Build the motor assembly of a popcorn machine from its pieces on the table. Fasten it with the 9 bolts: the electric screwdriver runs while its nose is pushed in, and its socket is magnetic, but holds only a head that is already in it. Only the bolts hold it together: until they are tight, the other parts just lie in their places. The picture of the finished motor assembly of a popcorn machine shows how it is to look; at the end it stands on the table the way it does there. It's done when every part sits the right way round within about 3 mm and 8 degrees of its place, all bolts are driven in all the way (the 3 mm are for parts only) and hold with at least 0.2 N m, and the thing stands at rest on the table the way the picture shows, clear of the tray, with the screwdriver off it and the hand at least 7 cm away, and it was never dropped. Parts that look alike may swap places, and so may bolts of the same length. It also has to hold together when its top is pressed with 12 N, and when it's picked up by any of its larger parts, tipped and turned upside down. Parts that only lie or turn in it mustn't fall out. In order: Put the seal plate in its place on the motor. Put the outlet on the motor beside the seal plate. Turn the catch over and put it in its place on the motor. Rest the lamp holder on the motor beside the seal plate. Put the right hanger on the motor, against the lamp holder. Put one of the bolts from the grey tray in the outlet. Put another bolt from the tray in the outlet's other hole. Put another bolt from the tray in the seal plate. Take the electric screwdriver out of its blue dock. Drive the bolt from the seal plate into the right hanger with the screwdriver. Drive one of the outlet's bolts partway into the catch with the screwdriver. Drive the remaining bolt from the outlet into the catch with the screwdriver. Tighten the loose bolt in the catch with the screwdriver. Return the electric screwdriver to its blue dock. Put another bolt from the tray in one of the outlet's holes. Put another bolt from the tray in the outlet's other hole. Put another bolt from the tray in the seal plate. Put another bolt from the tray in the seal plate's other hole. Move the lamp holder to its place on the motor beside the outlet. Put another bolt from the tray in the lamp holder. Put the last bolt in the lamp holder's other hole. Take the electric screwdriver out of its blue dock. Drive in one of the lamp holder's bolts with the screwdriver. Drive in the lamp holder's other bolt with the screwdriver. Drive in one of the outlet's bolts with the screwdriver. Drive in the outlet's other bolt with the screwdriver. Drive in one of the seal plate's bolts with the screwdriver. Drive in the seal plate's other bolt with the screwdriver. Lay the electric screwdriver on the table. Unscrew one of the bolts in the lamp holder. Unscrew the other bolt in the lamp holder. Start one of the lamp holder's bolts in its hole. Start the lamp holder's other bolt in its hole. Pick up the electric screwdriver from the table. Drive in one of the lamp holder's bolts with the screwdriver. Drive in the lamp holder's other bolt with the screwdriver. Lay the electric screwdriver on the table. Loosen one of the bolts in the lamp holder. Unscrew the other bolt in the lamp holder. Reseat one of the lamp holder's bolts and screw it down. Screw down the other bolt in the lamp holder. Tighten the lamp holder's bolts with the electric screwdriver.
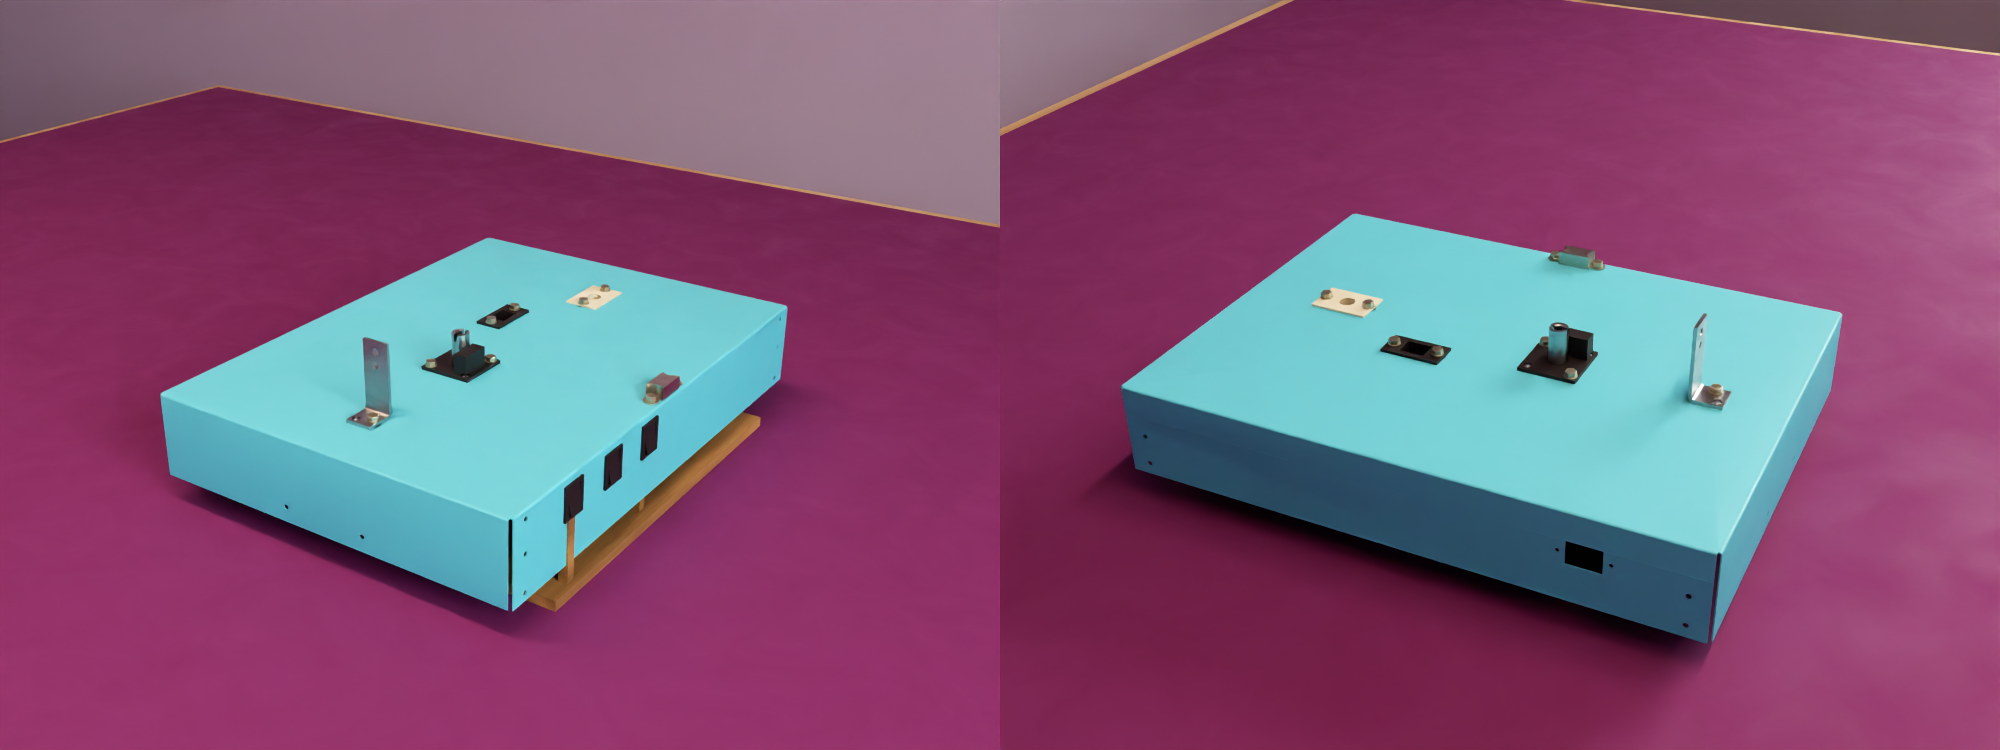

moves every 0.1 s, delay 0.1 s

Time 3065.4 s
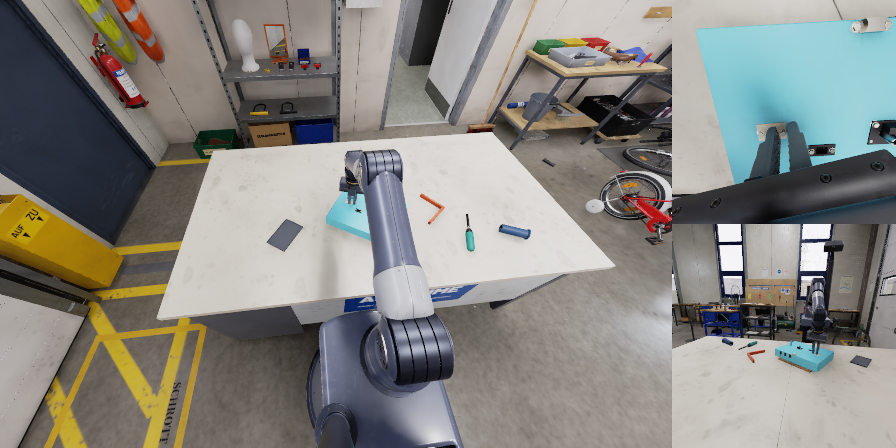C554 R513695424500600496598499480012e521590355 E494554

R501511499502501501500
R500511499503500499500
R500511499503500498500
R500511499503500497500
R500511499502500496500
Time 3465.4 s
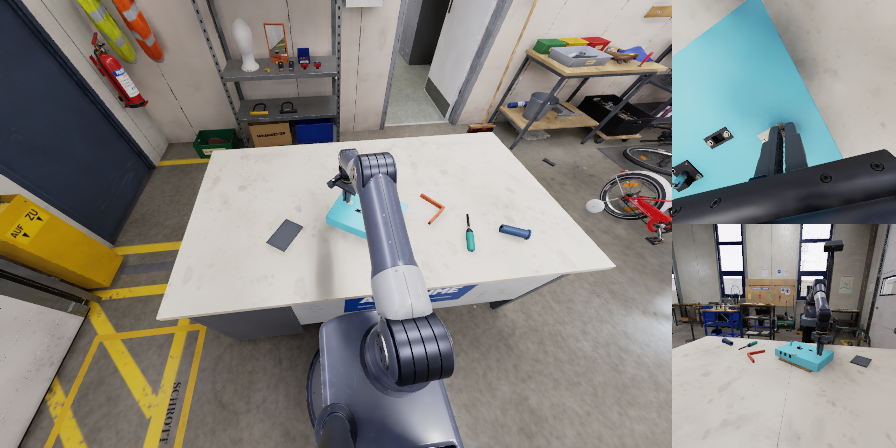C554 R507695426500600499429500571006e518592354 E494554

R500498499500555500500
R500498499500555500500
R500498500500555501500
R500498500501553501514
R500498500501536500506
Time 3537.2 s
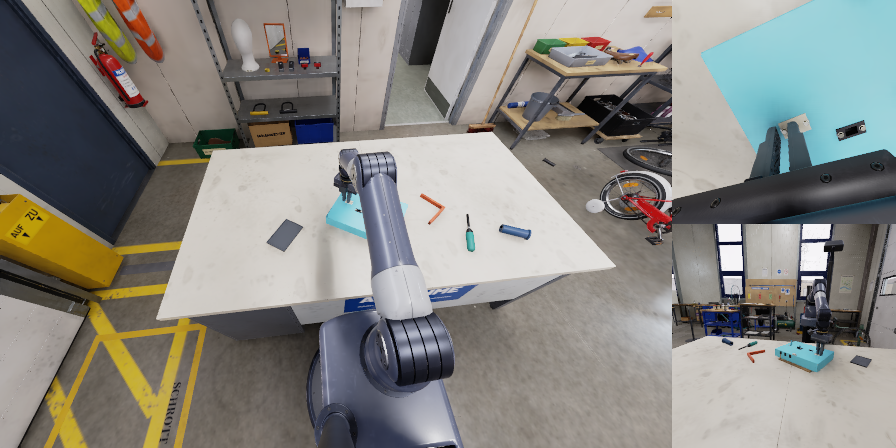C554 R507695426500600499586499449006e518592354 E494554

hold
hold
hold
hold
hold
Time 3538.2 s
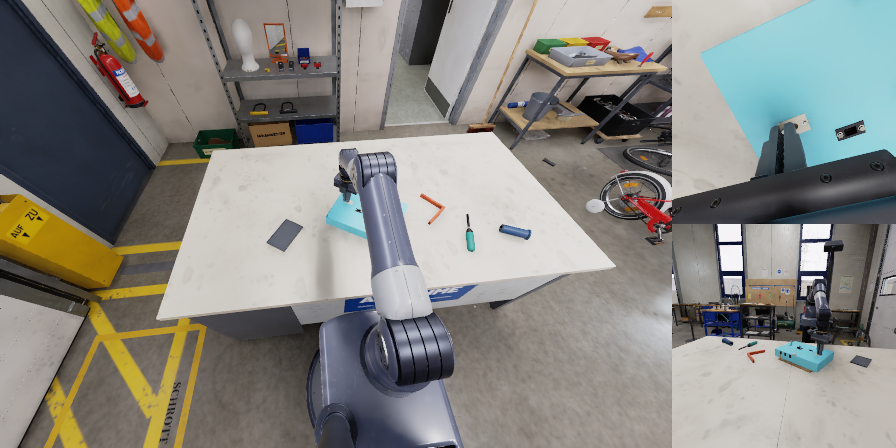C554 R507695426500600499586499449005e518592354 E494554

hold
R500499499501506500500
R500499499501523500500
R500499499500538500500
R500499499500545500500
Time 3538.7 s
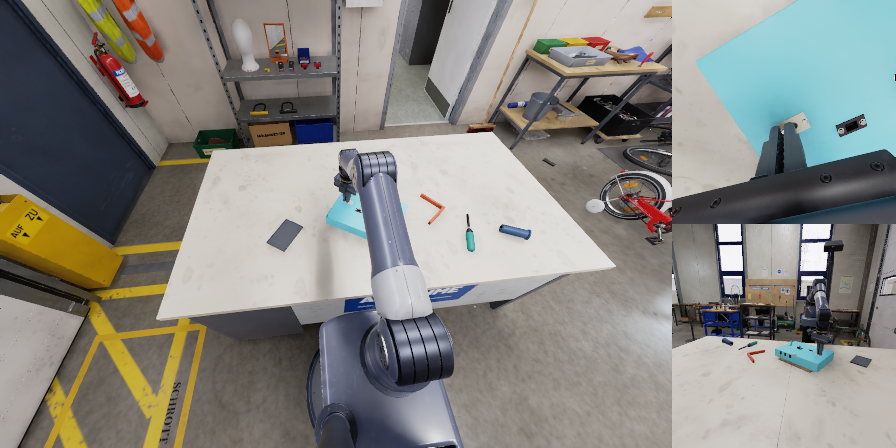C554 R507695426500600500577500437005e517591354 E494554

R500500499500545500500
R500500499500545500500
R501500499500546500500
R501500499500546500500
R501500499500545501500
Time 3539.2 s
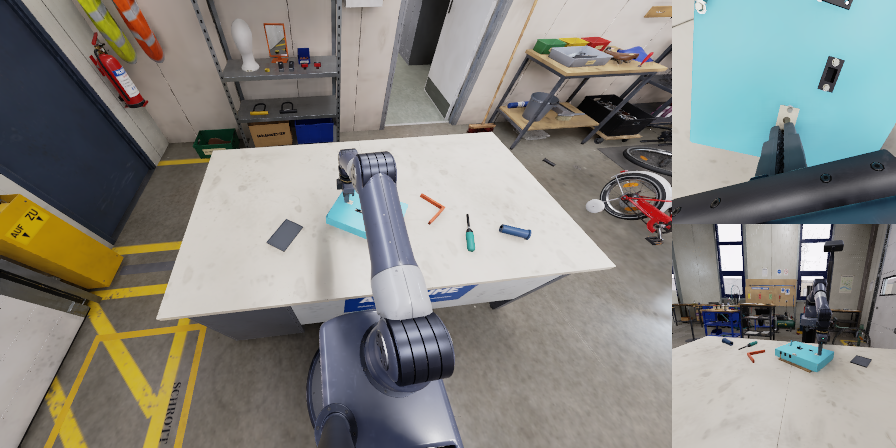C554 R507695426500600499502499400005e517592354 E494554

R501500498500546500500
R500500498500546500500
R500500498499545500500
R500500498499546500500
R500500498500546500500
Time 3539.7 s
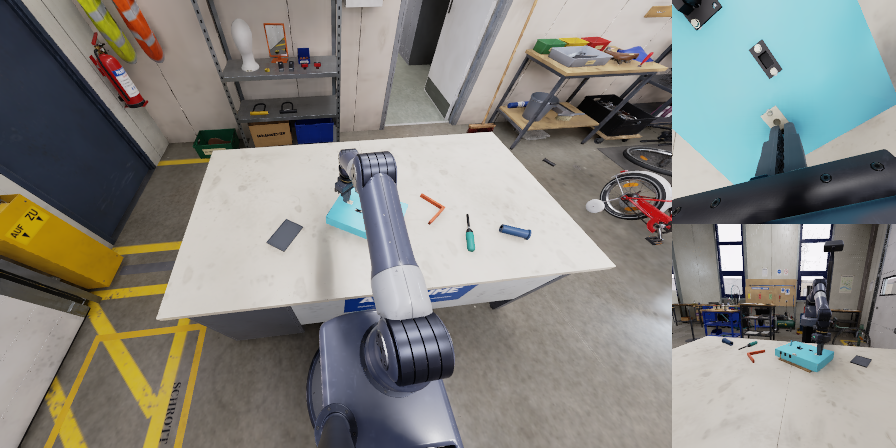C554 R511693424500600499419499442005e521590352 E494554

R500500498500545500500
R500500498499545500500
R499500498499545500500
R499499498500546500500
R499499498500545501500
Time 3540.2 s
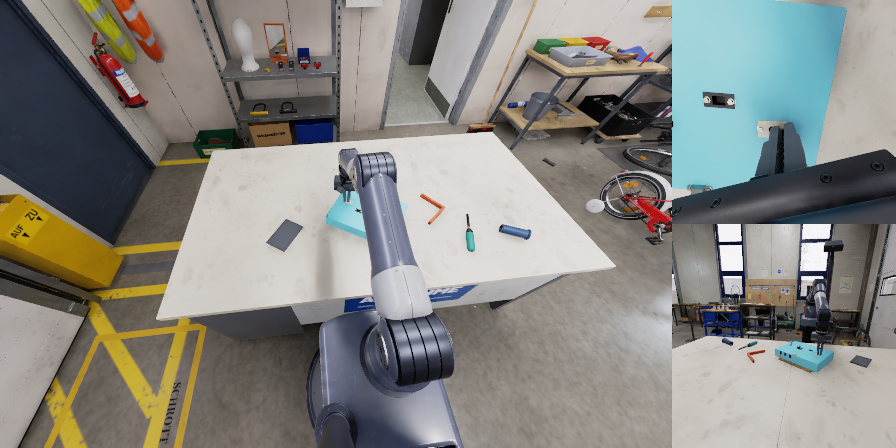C554 R511693424500600500403501525005e521590352 E494554

R499499498500545501500
R499499498499545501500
R499499498499545501500
R499499499500546501500
R499499498500545500500
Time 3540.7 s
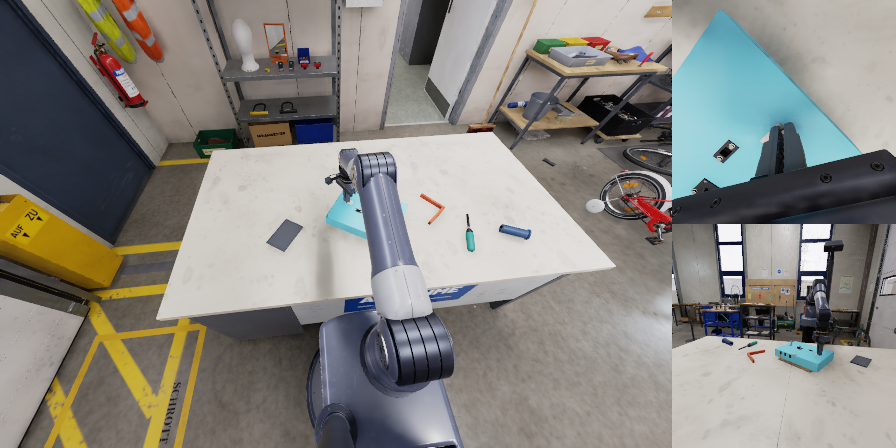C554 R511693424500600499449501586005e521590352 E494554

R499499498500539500500
R499499499500522501500
R499499499500507501500
hold
hold
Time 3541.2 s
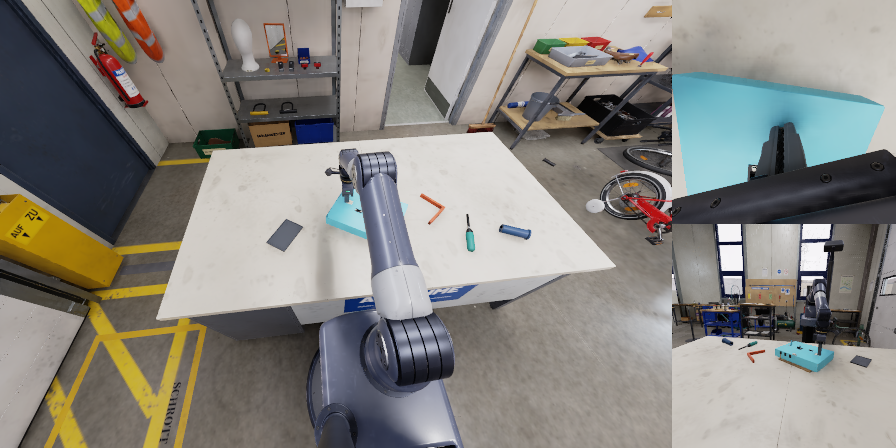C554 R507695426500600500501500600005e518592354 E494554

hold
hold
R499499499500499500514
R499499499500499500507
hold
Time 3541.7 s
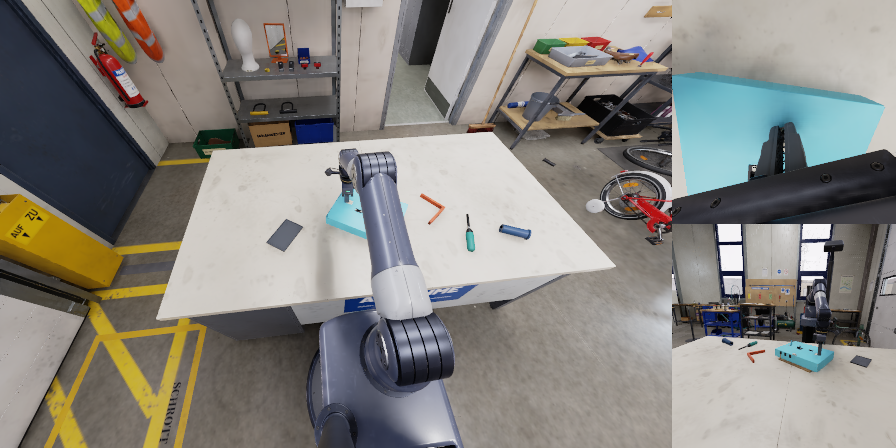C554 R507695426500600500501500600010e517592354 E494554

R500498499500485501500
R501499499500464501500
R501499499500453500500
R501500499500450500500
R500499499500450500500
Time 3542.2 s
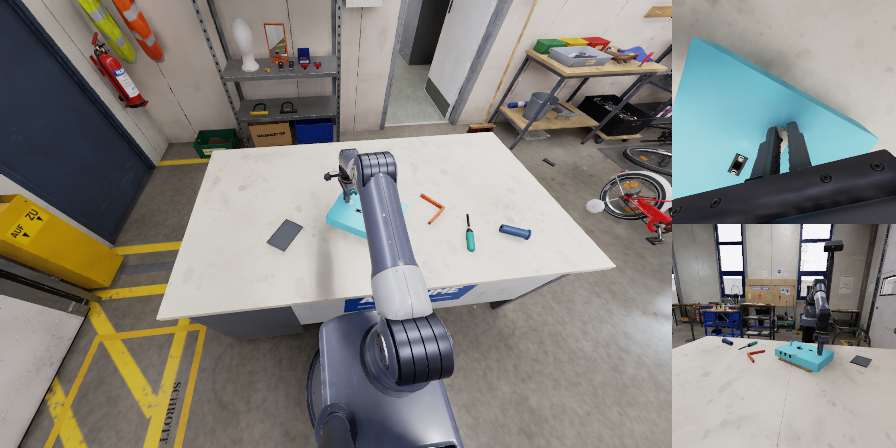C554 R507695426500600499458500591012e518592354 E494554

R501499499500451500500
R500499499500450500500
R501500499500450500500
R501499500500451500500
R501499500500450500500
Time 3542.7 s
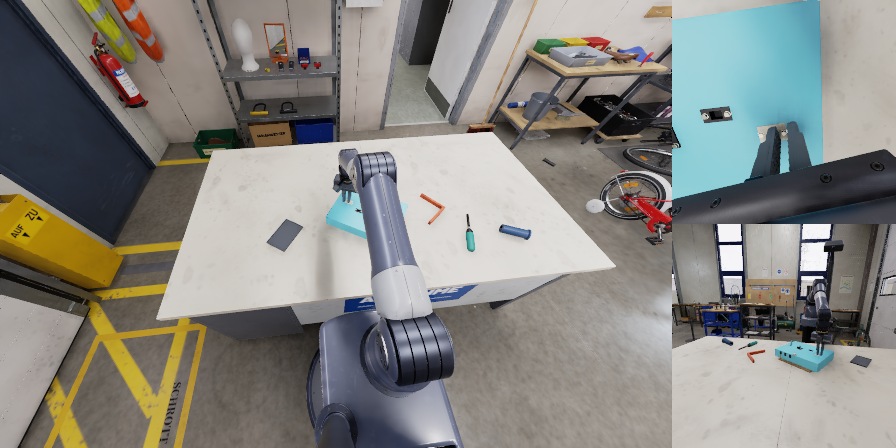C554 R507695426500600499402500518012e517592354 E494554

R501499499500450500500
R501499499500451500500
R500498500500450500500
R500499499500451500500
R500499499500450500500
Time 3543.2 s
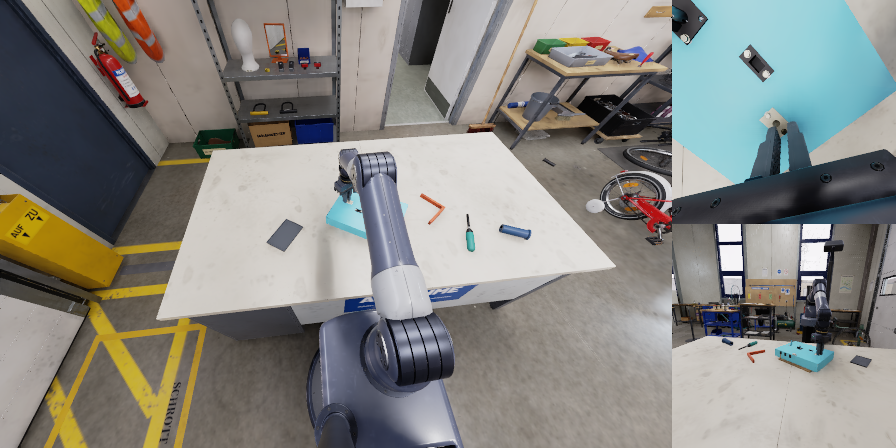C554 R507695426500600499435499424012e517592354 E494554

R500499499500450500500
R500499500500450500500
R501499500500449500500
R501499499500450500500
R501500498500451500500
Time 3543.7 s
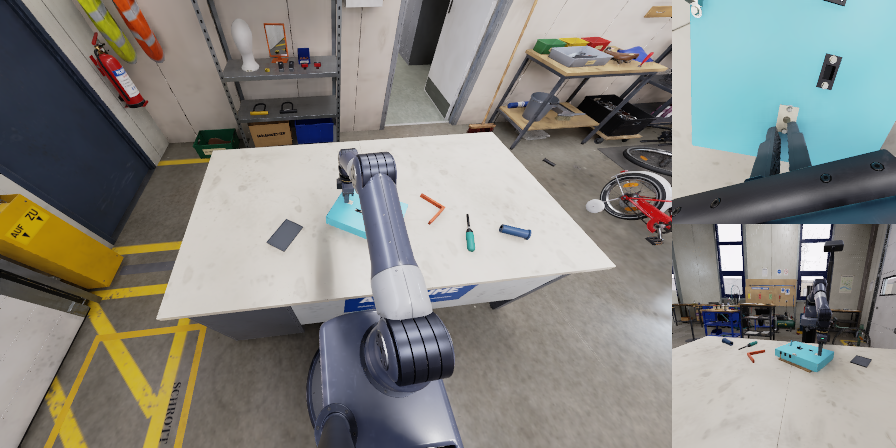C554 R507695426500600499516499401012e517592354 E494554

R501500499500450500500
R501499499500450500500
R500499499500465501500
R500499499500486501500
hold
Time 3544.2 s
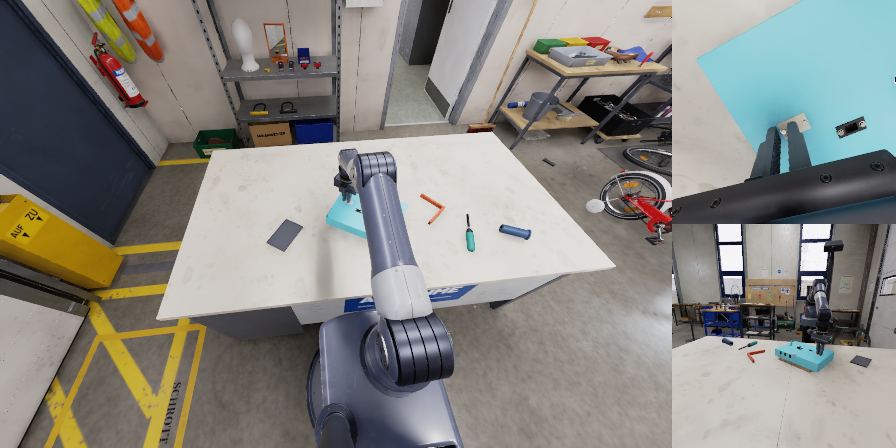C554 R507695426500600499586500449012e518592354 E494554

hold
hold
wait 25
R501499500500500500488
hold
hold
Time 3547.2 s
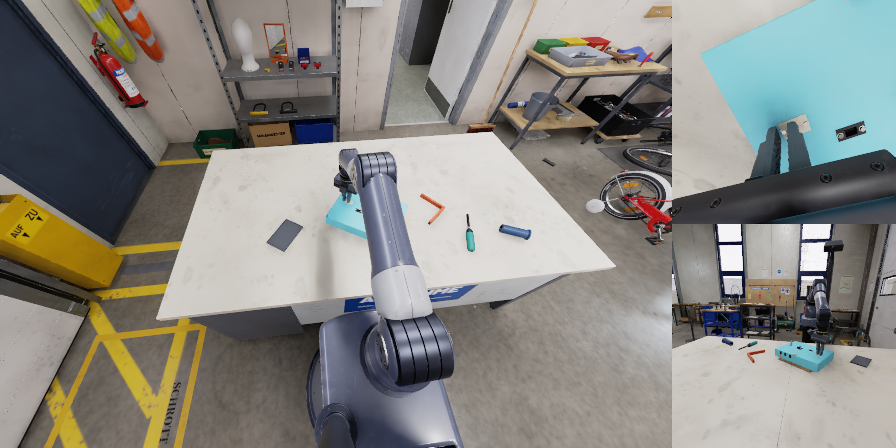C554 R507695426500600499586500450007e518592354 E494554

hold
hold
hold
R500499499
hold
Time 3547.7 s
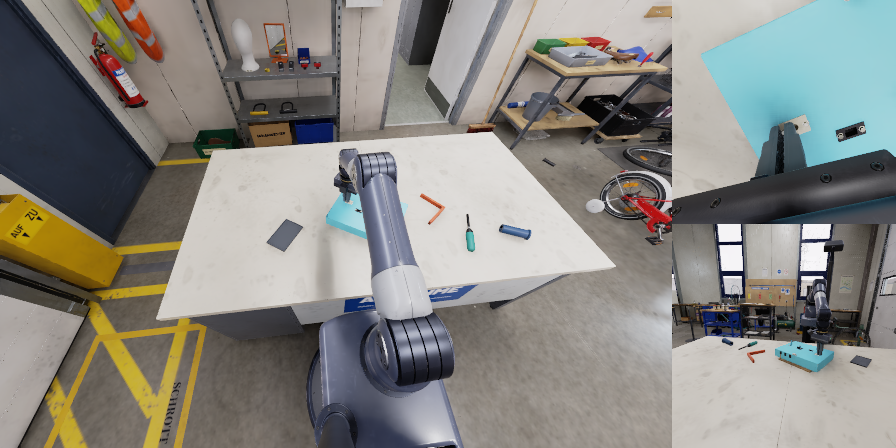C554 R507695426500600499586500450005e518592354 E494554

hold
hold
hold
hold
hold
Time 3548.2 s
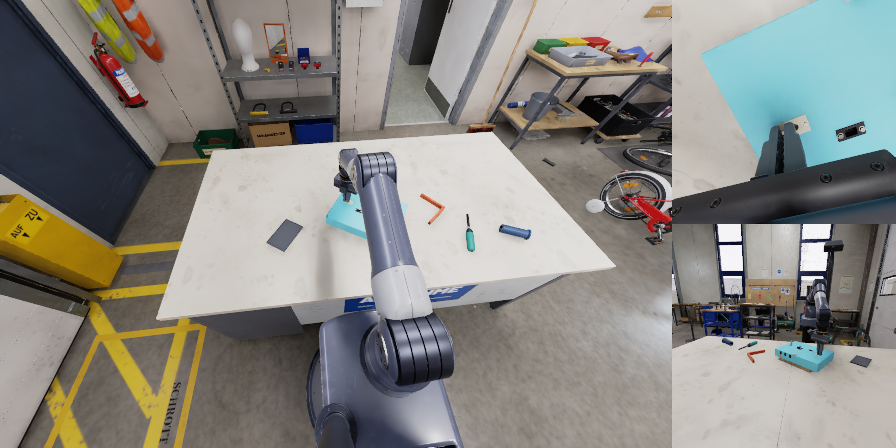C554 R507695426500600499586499450005e518592354 E494554

hold
hold
hold
R500499499500511500500
R500499498500529500500
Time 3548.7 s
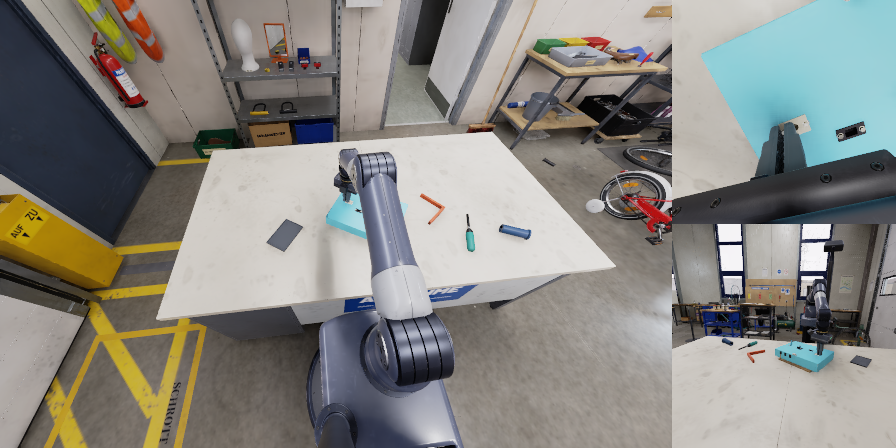C554 R507695426500600499583499444005e518592354 E494554

R500500498500541500500
R500500499500545500500
R500500499500545500500
R500500499500545500500
R500500499500545500500
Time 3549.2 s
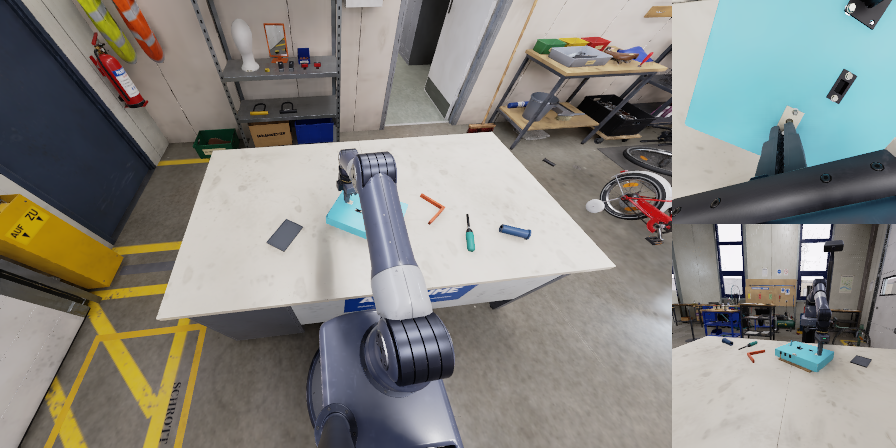C554 R507695426500600499523499403005e517592354 E494554

R500500499500546500500
R500500499500545501500
R500500499500545501500
R500500499500546500500
R499500499500546500500
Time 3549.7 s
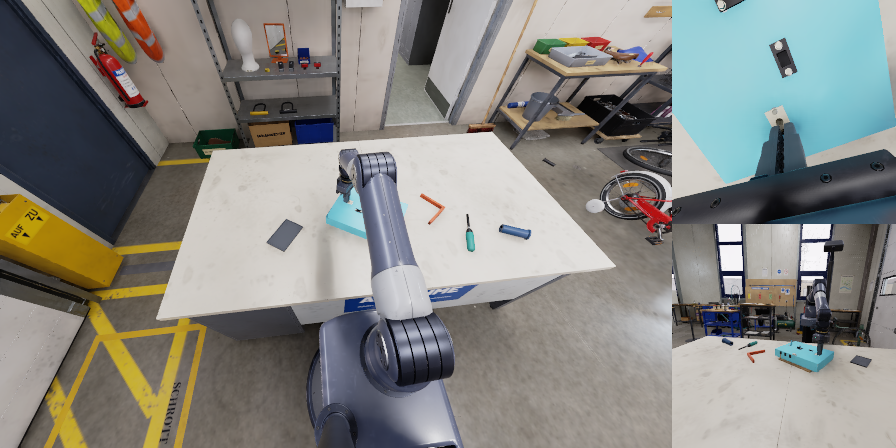C554 R507695426500600499433499426005e517592354 E494554

R499499499500546500500
R499499499500546501500
R500500499500545501500
R500500499500545501500
R500499499500545500500
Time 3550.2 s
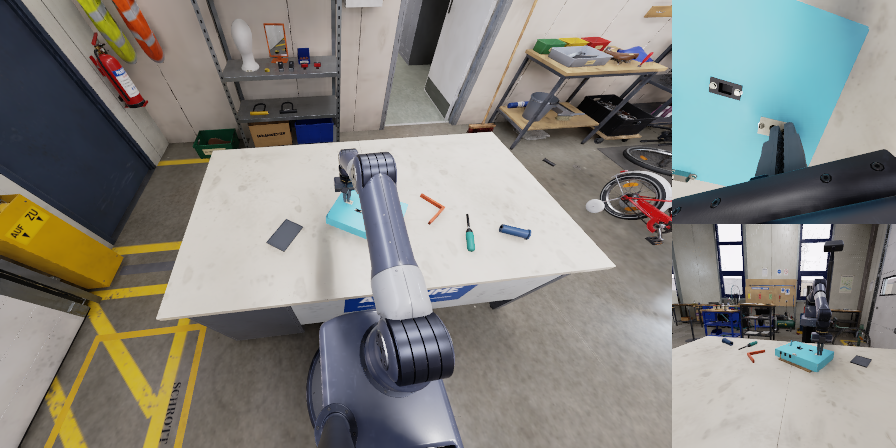C554 R507695426500600499400500495005e517592355 E494554

R500499499500546500500
R500499499500546500500
R500499499500545500500
R500499499500545500500
R500499499501545501500
